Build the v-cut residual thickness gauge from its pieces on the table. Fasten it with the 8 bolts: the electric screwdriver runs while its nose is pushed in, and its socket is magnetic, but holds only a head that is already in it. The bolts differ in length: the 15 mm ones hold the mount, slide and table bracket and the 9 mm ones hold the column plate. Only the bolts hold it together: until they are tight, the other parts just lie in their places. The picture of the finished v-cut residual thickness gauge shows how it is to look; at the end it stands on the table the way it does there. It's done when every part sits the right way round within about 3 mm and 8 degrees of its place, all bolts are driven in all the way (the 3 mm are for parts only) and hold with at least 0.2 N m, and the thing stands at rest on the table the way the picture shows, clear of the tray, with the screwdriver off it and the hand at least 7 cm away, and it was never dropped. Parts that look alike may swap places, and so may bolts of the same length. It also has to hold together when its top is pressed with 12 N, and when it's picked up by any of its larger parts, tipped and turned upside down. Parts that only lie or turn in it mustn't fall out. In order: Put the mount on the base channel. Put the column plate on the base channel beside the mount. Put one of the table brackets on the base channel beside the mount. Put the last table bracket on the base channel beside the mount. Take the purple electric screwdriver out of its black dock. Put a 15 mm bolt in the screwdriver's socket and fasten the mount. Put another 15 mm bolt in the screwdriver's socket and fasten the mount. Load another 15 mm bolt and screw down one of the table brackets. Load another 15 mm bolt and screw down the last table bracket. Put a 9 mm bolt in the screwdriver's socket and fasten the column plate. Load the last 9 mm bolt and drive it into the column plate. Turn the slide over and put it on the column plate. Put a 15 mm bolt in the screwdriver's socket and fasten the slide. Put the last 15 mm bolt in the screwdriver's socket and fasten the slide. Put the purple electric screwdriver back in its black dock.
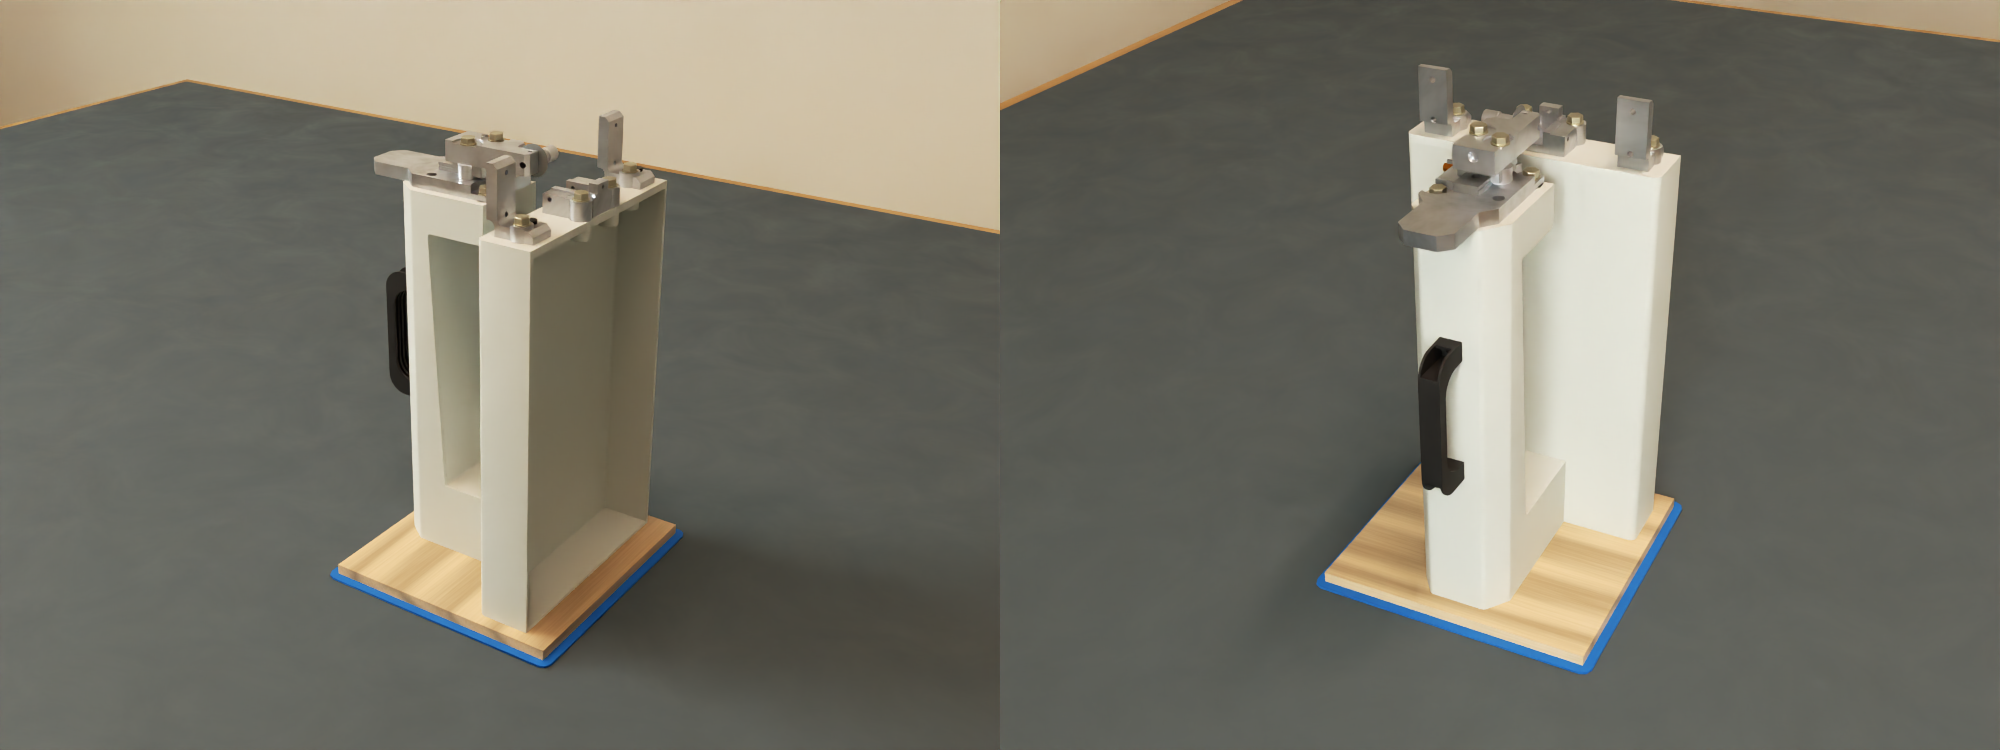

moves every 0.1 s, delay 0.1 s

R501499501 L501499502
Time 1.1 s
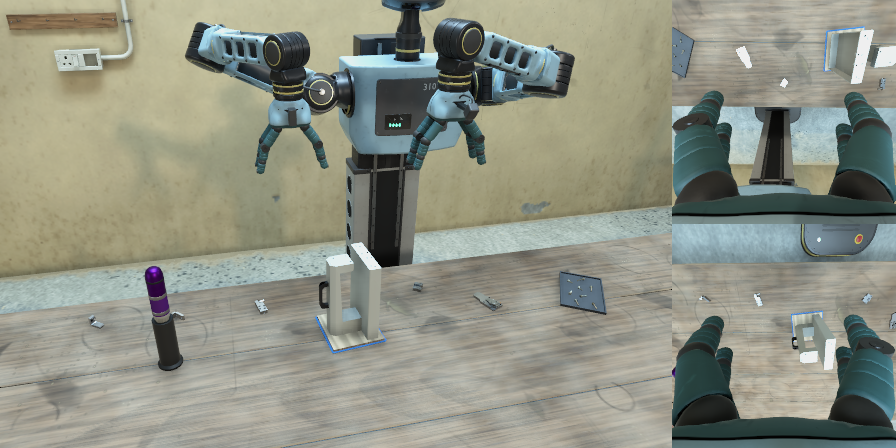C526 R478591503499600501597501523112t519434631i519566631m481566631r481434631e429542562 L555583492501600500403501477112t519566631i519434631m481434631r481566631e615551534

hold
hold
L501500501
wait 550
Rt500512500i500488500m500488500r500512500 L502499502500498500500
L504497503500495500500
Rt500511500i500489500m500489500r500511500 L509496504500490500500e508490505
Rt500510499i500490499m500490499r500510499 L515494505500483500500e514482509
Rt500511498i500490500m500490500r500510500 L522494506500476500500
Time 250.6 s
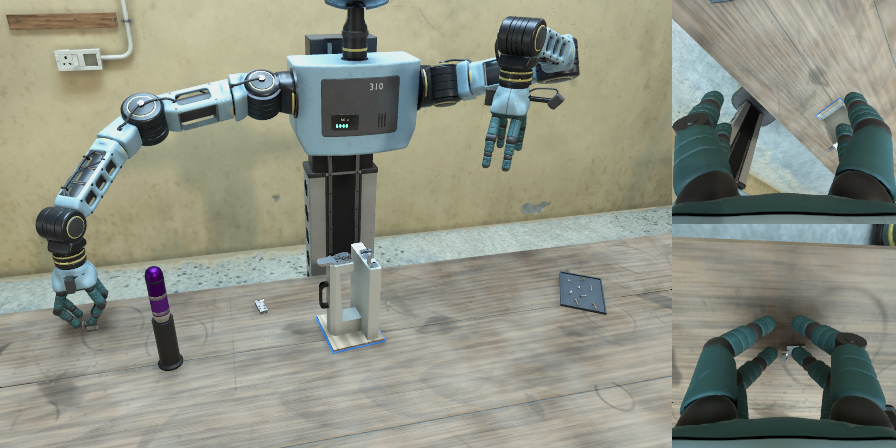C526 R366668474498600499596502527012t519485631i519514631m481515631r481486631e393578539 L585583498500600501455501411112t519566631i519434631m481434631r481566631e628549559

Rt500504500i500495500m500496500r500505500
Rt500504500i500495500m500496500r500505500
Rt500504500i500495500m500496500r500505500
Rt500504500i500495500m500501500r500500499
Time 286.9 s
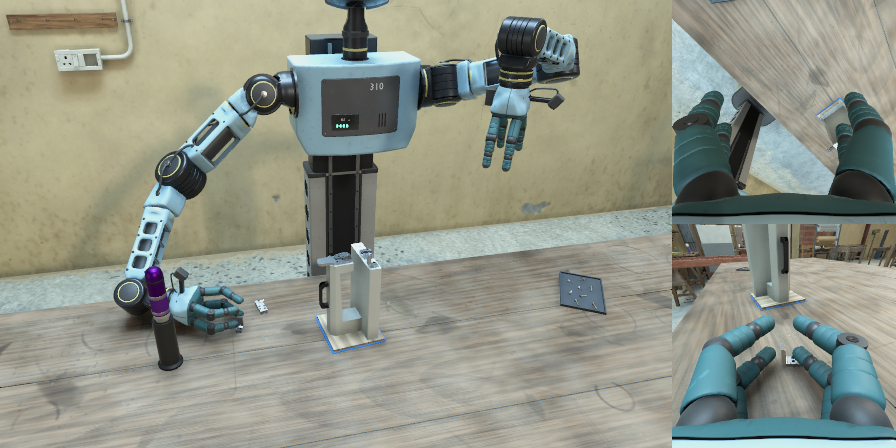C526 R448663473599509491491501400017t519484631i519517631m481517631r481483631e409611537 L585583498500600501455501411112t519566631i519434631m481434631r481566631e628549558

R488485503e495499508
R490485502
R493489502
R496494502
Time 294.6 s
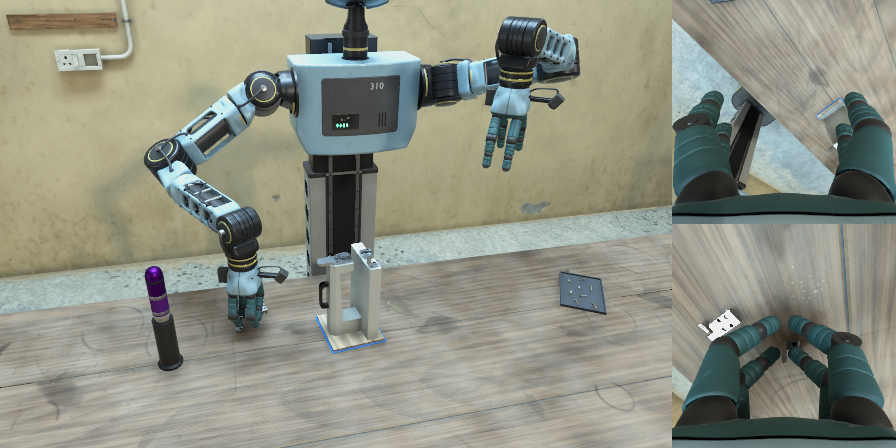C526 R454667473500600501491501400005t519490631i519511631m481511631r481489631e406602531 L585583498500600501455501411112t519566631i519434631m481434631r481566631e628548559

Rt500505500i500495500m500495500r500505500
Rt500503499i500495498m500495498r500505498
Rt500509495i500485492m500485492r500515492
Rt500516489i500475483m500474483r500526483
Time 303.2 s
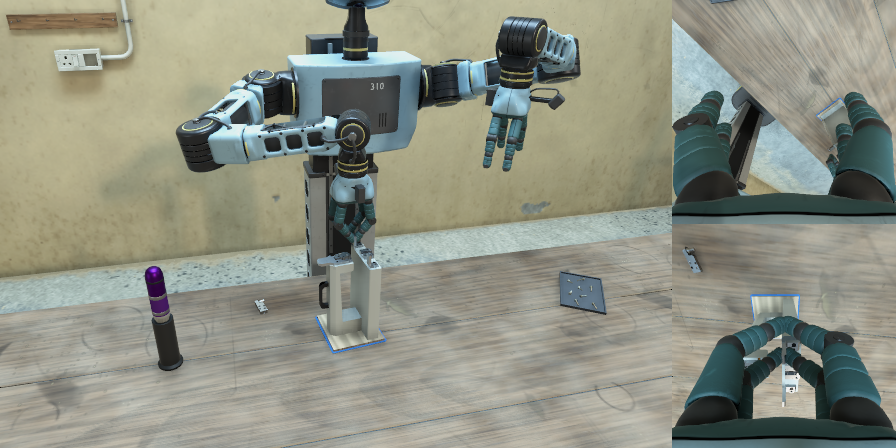C526 R509624487499600500594501534000t519497628i519504630m481504629r481496629e435579500 L585583498500600501455501411112t519566631i519434631m481434631r481566631e628548559

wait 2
Rt500513493i500477484m500477485r500523485
Rt500501499i500492495m500493495r500508495
Rt500489502i500508501m500508501r500492501
Rt500487503i500512502m500512502r500488502
Rt500489502i500512502m500513502r500487502
Rm500509501r500491501
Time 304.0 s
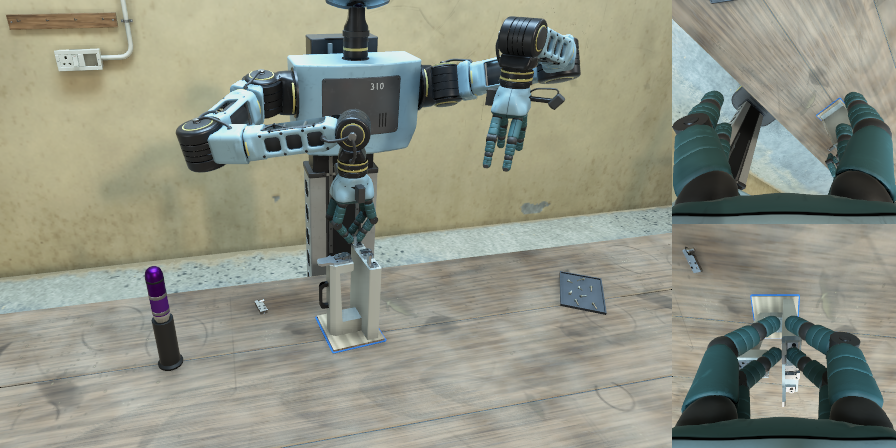C526 R509624487499600500594501534008t519487631i519511631m481512630r481488631e435579500 L585583498500600501455501411112t519566631i519434631m481434631r481566631e628548559

Rm500503500r500497500
hold
R499498501m500499500
R499496500
R500490500
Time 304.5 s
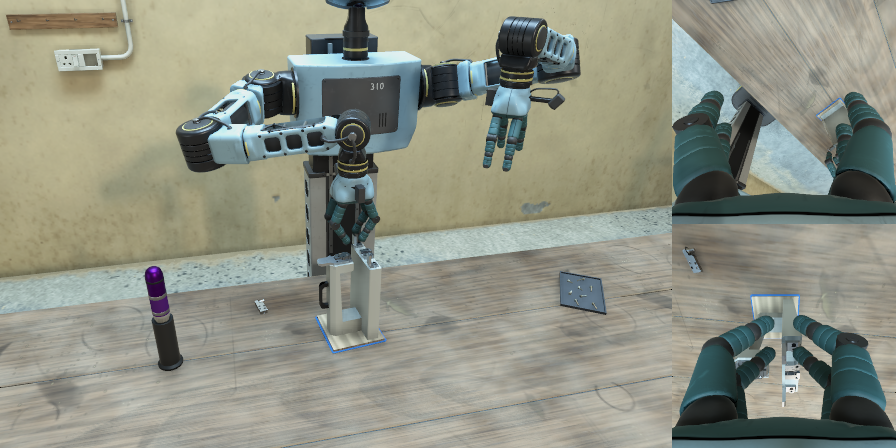C526 R509623487499600500594501534017t519483631i519517631m481517631r481483631e435579500 L585583498500600501455501411112t519566631i519434631m481434631r481566631e628548559

R500484501
R500481501
R500483501
R500489501
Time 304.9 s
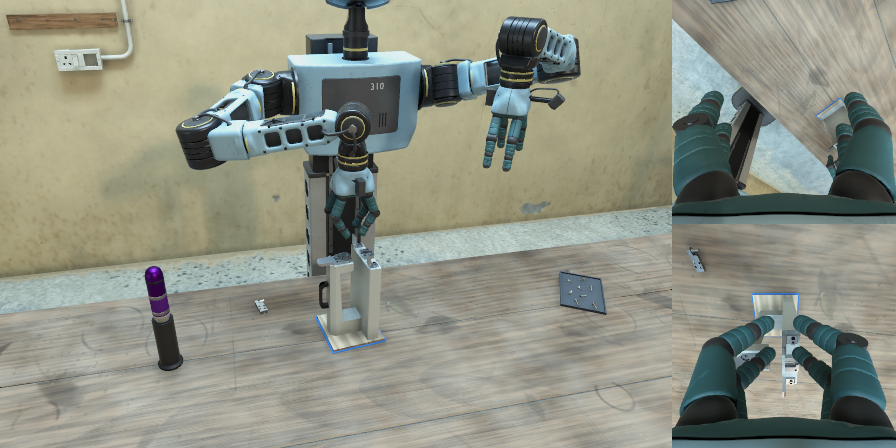C526 R509618487499600500594501534017t519483631i519517631m481517631r481483631e436577500 L585583498500600501455501411112t519566631i519434631m481434631r481566631e628548559

Re501494499
hold
hold
hold
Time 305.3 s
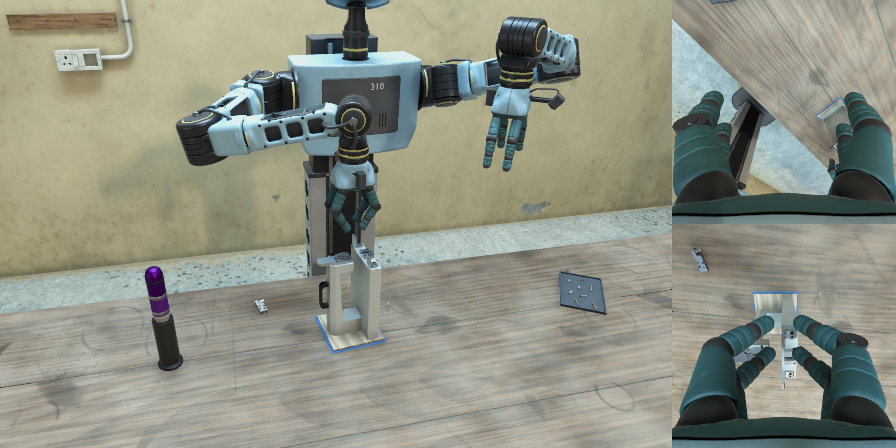C526 R510617487499600500594501534017t519483631i519517631m481517631r481483631e436575500 L585583498500600501455501411112t519566631i519434631m481434631r481566631e628549559

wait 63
R499499501
R499495501 L499495501
R499488501e501489500 L499488501e499489499
R499480501e501480500 L499479501e500480499
R499475501e501474500 L500475501e500474499
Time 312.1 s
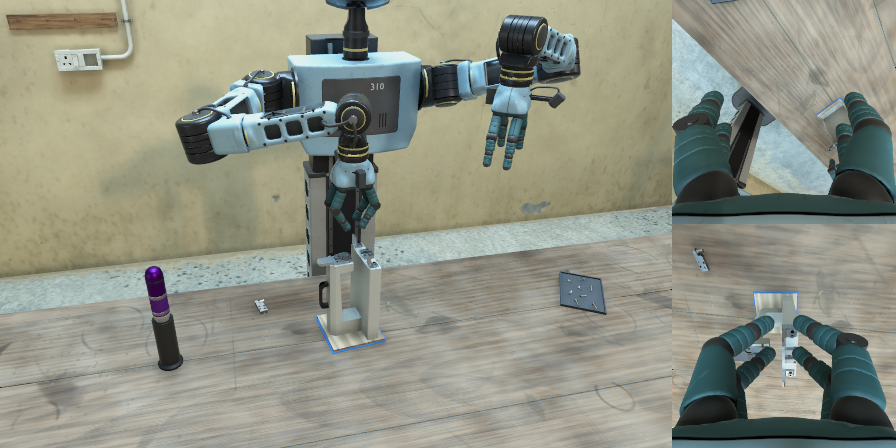C526 R509614487499600500594501534017t519483631i519517631m481517631r481483631e436572500 L585580498500600501455501411112t519566631i519434631m481434631r481566631e628546558

R499477502 L500477502e500476499
R500484501 L500484502
L499492501
hold
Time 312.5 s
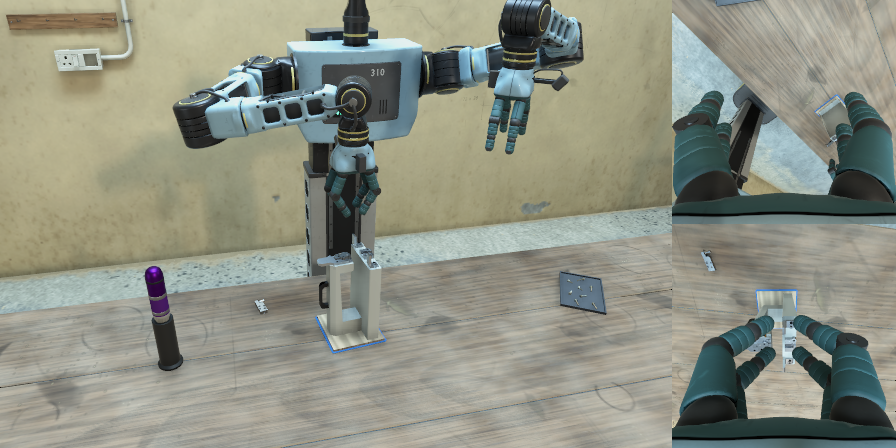C526 R509608487499600500594501534017t519483631i519517631m481517631r481483631e436566500 L585574498500600501455501411112t519566631i519434631m481434631r481566631e628540559

R499499501
hold
hold
hold
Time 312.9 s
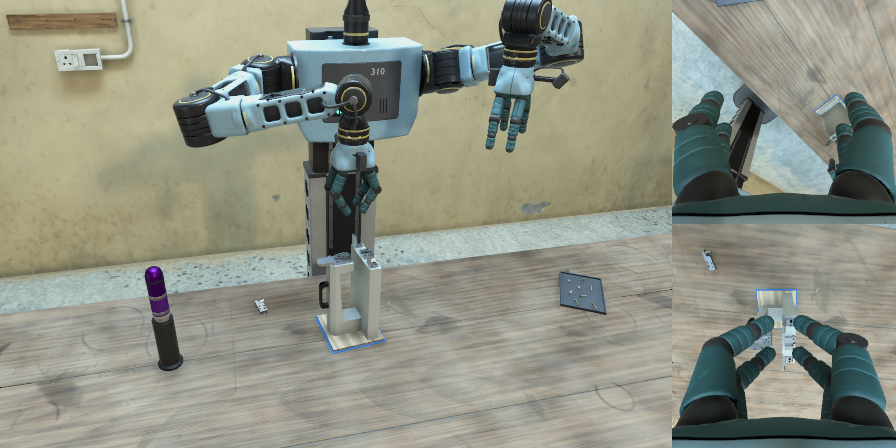C526 R509607487499600500594501534017t519483631i519517631m481517631r481483631e436566500 L585573498500600501455501411112t519566631i519434631m481434631r481566631e628539559

hold
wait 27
R499499500
R495497499500503500500
R490495496500506500500
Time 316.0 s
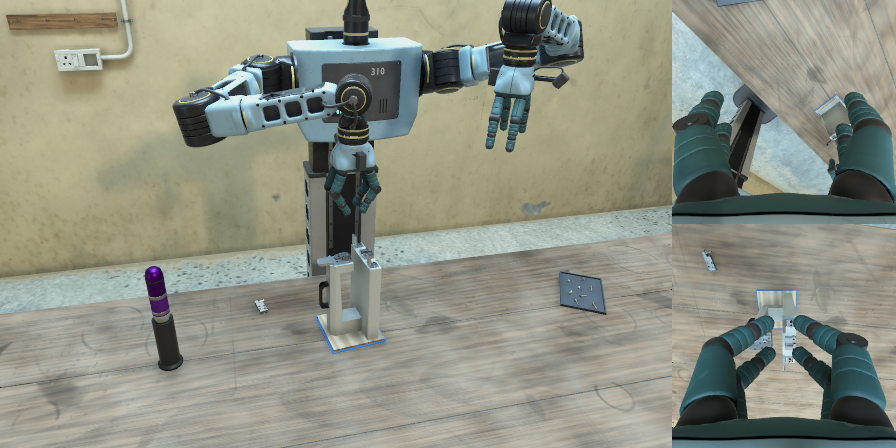C526 R509607487499600500594501534017t519483631i519517631m481517631r481483631e436566500 L585573498500600501455501411112t519566631i519434631m481434631r481566631e628539559

R480492492500512500500
R470491487500517500500t500493500i500507500m500507500r500493500
R458491482500522500500t500485500i500515500m500515500r500485500
R450493479499526500500
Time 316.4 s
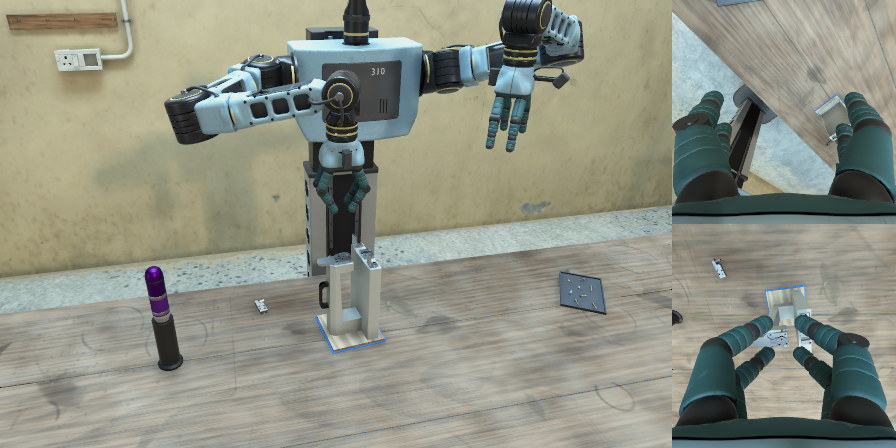C526 R500604483499600501599501516029t519477631i519522632m481522631r481477631e428565502 L585573498500600501455501411112t519566631i519434631m481434631r481566631e628539559

R445495477499528500500m500510500
R443497476500529500500e464495522
R443499476500529500500
R443500476500529500500
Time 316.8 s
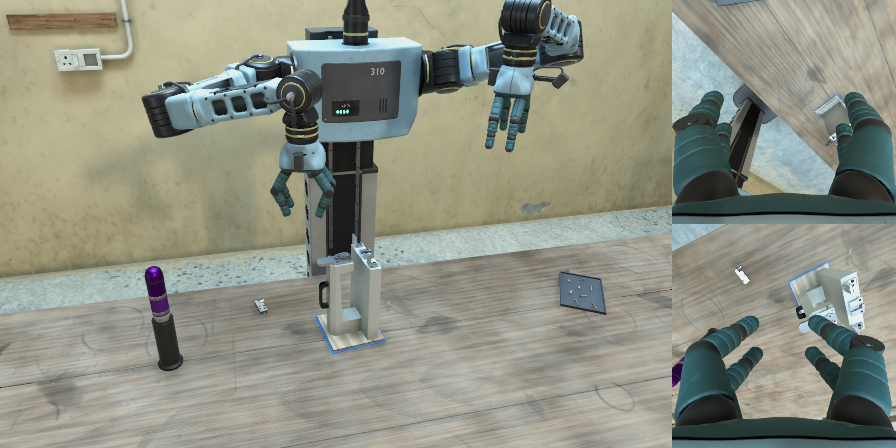C526 R484603475500600501599500486047t519468631i519531632m481531631r481468631e418564508 L585573498500600501455501411112t519566631i519434631m481434631r481566631e628539559

R443501476499529501500
R443503476500529501500
R444503476500529501500
R445503476500529501500
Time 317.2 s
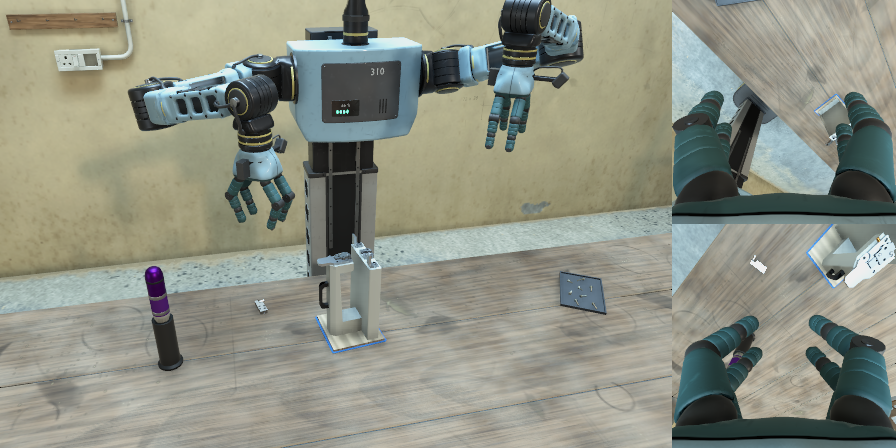C526 R461604465500600501586500450047t519468631i519532631m481532631r481468631e407564517 L585573498500600501455501411112t519566631i519434631m481434631r481566631e628539559

R446503476499529501500
R446504476499530501500
R446506476499530501500e494497507
R447507477499529500500
